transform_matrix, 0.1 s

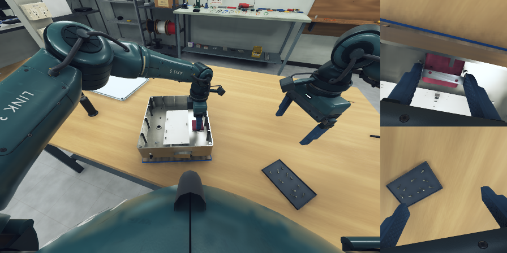R 379 -298 198, 0 0 -100, 98 18 0, 102. L 523 -33 71, 0 0 -100, -100 -4 0, 60. Base. Head 0 48. Camera 108 0 494, 67 0 -74, 0 -100 0
right matrix: -0.176 0.984 0.002 0.379 0.984 0.176 0.002 -0.298 0.001 0.002 -1.000 0.198; gripper: 0.102
left matrix: 0.044 -0.999 -0.004 0.523 -0.999 -0.044 0.001 -0.033 -0.001 0.004 -1.000 0.071; gripper: 0.060
base: 0.000 0.000 0.000
head: 0.000 0.839

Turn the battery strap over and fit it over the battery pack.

right matrix: -0.176 0.984 0.002 0.378 0.984 0.176 0.002 -0.298 0.002 0.003 -1.000 0.198
left matrix: 0.043 -0.999 -0.002 0.522 -0.999 -0.043 0.000 -0.034 0.000 0.002 -1.000 0.061; gripper: 0.047
